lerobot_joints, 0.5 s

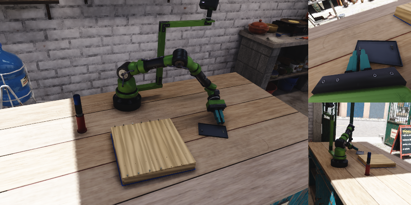R joints -47 62 32 86 -131 100 -73, 371 405 34, 87 -21 -44, -23 -97 0, 11. Camera 1088 -319 751, -76 35 -55, 39 92 5
{"j1.pos": -46.9, "j2.pos": 62.3, "j3.pos": 31.7, "j4.pos": 85.7, "j5.pos": -131.2, "j6.pos": 100.3, "j7.pos": -72.7, "grip.pos": 12}

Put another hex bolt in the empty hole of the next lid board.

{"j1.pos": -42.1, "j2.pos": 62.7, "j3.pos": 30.5, "j4.pos": 86.9, "j5.pos": -134.0, "j6.pos": 92.5, "j7.pos": -70.4, "grip.pos": 12}
